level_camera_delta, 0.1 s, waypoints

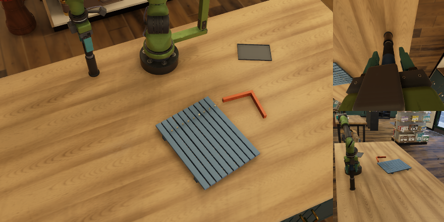R -320 994 1025, 0 100 0, -49 0 87, 58. Camera 1171, 0 82 57, 100 1 0

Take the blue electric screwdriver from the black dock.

R500511500500499500500
